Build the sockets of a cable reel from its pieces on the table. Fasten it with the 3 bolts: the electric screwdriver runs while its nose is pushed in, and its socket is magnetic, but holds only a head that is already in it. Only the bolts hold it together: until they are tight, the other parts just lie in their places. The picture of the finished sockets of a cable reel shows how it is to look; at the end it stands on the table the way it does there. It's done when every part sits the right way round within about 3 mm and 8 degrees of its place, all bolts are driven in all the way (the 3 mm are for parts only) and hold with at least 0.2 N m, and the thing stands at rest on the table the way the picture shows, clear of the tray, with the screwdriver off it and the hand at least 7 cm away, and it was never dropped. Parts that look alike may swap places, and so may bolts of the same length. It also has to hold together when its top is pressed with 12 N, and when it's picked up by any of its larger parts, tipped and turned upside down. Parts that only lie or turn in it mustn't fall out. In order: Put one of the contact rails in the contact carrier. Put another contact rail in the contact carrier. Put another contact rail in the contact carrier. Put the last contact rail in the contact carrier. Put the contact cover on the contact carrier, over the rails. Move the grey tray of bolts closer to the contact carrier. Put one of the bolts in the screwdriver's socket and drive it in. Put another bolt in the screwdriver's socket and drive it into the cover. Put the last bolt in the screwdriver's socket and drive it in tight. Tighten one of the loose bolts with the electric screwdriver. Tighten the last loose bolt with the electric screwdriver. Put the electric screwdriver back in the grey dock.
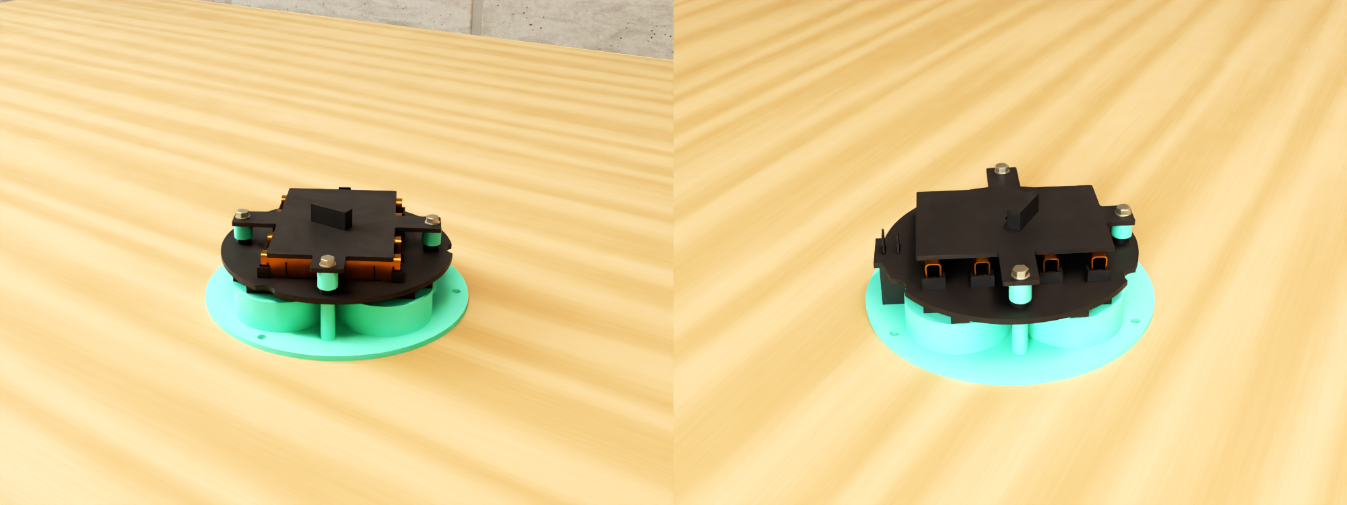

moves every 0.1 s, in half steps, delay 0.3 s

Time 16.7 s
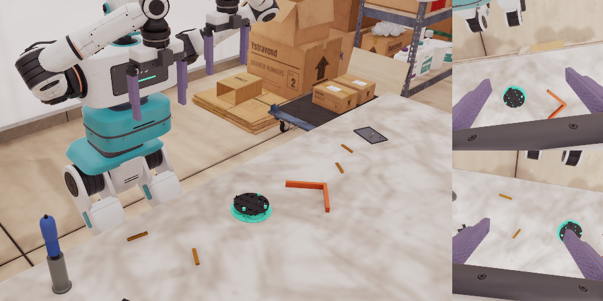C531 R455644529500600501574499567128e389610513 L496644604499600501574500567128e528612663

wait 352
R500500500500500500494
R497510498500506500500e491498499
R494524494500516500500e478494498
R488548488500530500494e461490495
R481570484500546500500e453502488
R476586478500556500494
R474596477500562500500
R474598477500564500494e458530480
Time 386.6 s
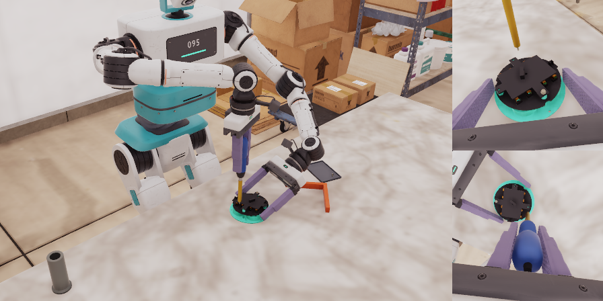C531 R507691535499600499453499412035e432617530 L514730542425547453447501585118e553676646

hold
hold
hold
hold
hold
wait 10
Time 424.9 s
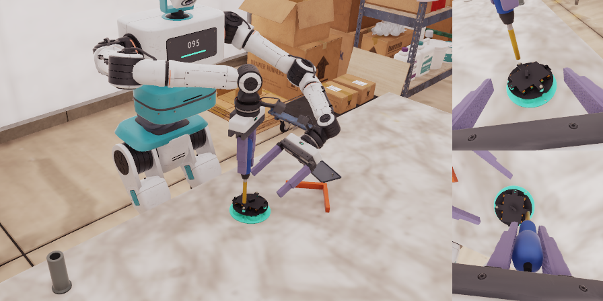C531 R510691534499600500453500412035e435617531 L527712550426548453447501585122e564666655

L551498535473528460500
L554516535465536449500
L556524536466542444500
L558524539467544443494
L558522539468548444500
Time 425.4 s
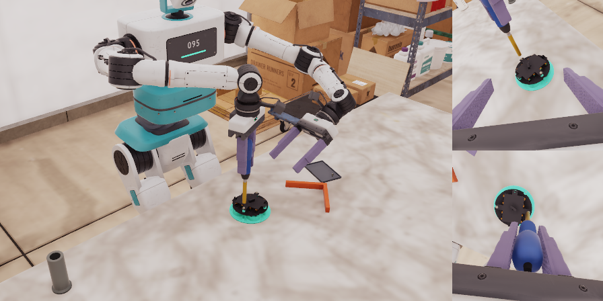C531 R510691534499600500453500412035e435617531 L539701558429554455457519589122e570658663

L557520541473550444494e510478522
L556520538475552445500
L558522539478554447494
R500498500 L559522542483556448500
L559522542484558449494
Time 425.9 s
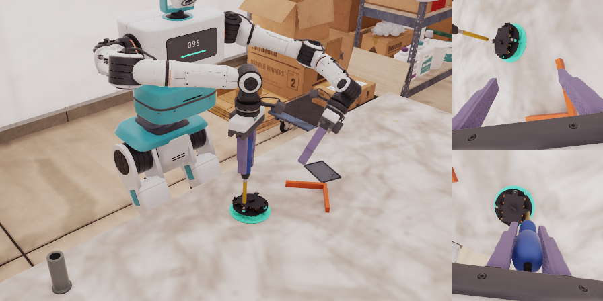C531 R510691534499600500453500412035e435617531 L556707569448576461523556579104e572654669

L560522540486562450500
L559522538490562450494
L556522536494562452500e503484514
L552524534497564454494
L543528526500560458500
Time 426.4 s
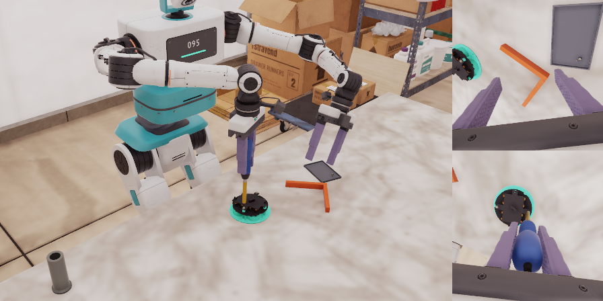C531 R510691534499600500453500412035e435617531 L571713580468589468578544544092e574652676

L527532516504554463494
L515528509503540472500
L505520503501526482494
L501512503502512492500
L498504499501502498494
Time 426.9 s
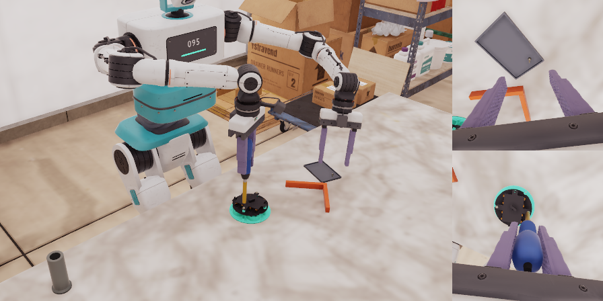C531 R510691534499600500453500412035e435617531 L585721589495597477598501483074e574650678

hold
L500500500500500500494
hold
L499500502500500500494
hold
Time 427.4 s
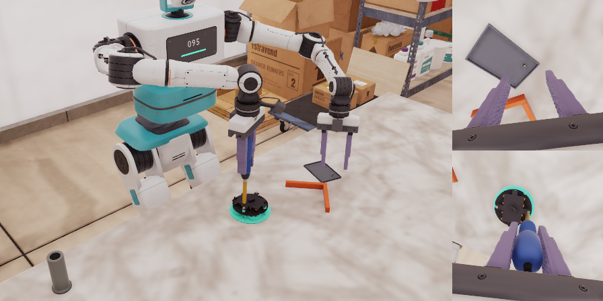C531 R510691534499600500453500412035e435617531 L586724589500598478596494471062e574650678

L500498500500500500494
hold
L500500500500500500494
L500500500
L500500500500500500494
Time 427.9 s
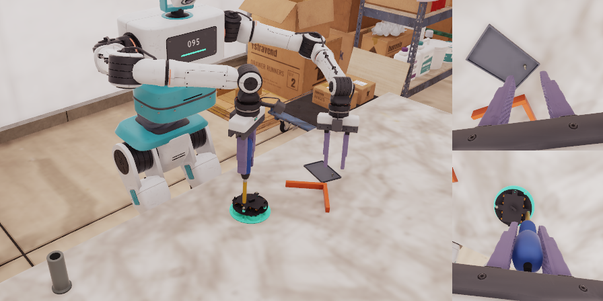C531 R510691534499600500453500412035e435617531 L586724589500598478595493471044e574650678

hold
L500500500500500500494
hold
L500500500500500500496
hold
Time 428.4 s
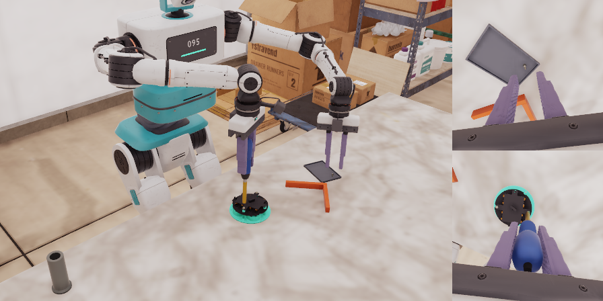C531 R510691534499600500453500412035e435617531 L586724589500598478595493471032e574650678

hold
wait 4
L500500500500498500494
L501508503500496500500
L500520504500494500500
L500530504500494500500
